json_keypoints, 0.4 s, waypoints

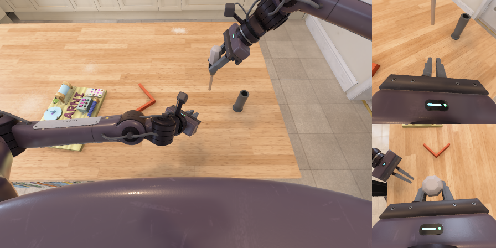R 560 -93 247, 0 61 -79, 100 0 0, 34. L 443 -30 116, 63 -44 -64, -58 -82 -1, 9. Base. Head 0 62. Camera 121 -4 650, 47 0 -89, 0 -100 0
{"right": {"points": [560.7, -166.0, 342.1, 533.3, -93.0, 247.0, 587.6, -92.9, 246.9]}, "left": {"points": [367.4, 22.1, 193.5, 434.2, -42.3, 116.0, 451.1, -18.4, 116.1]}, "base": [0.0, 0.0, 0.000], "head": [-0.001, 1.082]}

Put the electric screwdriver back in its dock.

{"right": {"points": [561.3, -164.3, 343.7, 550.7, -92.2, 247.9, 570.7, -92.2, 247.8]}, "left": {"points": [366.7, 23.4, 192.9, 434.0, -41.3, 116.0, 451.0, -17.0, 116.2]}, "base": [-0.1, -4.7, 0.000], "head": [0.000, 1.080]}
